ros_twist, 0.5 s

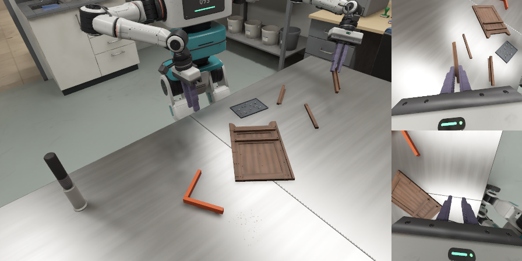R 458 -230 138, 6 10 -99, -99 -13 -8, 30. L 543 428 134, 35 -49 -79, -58 -78 23, 12. Base. Camera 1229 -548 703, -71 29 -64, 44 89 -8

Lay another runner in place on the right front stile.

right_twist: {linear: {x: 0.060, y: 0.157, z: 0.027}, angular: {x: 0.56, y: -0.34, z: 0.17}}
right_gripper: {position: 0.027}
left_twist: {linear: {x: 0.015, y: -0.234, z: 0.019}, angular: {x: -0.08, y: 0.35, z: -0.11}}
left_gripper: {position: 0.000}
cmd_vel: {linear: {x: 0.000, y: 0.000}, angular: {z: 0.000}}
